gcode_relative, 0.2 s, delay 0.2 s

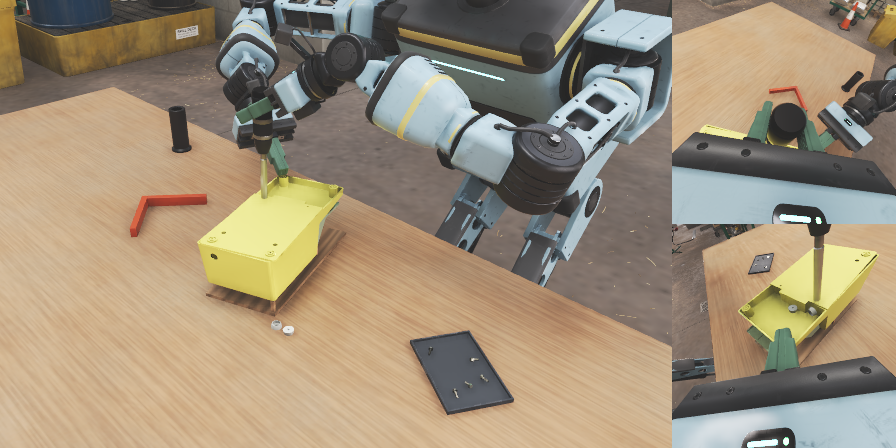R 452 -192 127, 29 83 -48, 95 -32 1, 0. L 539 -158 269, 37 -78 -50, -91 -42 -1, 33. Base. Camera 1160 668 656, -61 -61 -51, -71 70 0

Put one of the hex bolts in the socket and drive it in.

T2 G91 G1 X0.4 Y-0.3 Z-0.1 A0.2 B0.6 C0.4 S0.7
